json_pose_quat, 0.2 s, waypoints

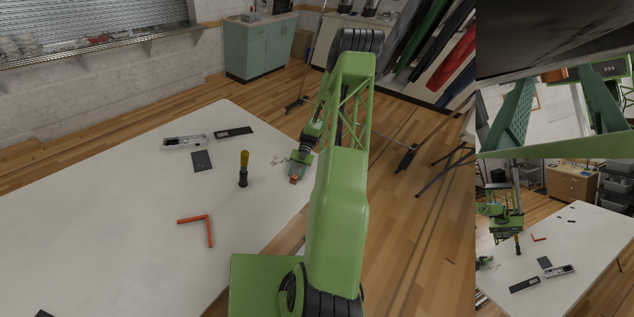R 564 -72 11, -83 37 -42, -41 -91 0, 47. Base. Head 2 48. Camera 18 197 747, 67 2 -74, 3 -100 0
{"arm": {"position": [0.564, -0.072, 0.011], "rotation": [0.114, -0.824, 0.176, 0.526], "gripper": 0.047}, "base": [0.000, 0.000, 0.000], "head": [0.034, 0.836]}

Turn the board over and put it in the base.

{"arm": {"position": [0.564, -0.072, 0.007], "rotation": [0.113, -0.827, 0.173, 0.522], "gripper": 0.030}, "base": [0.000, 0.000, -0.001]}
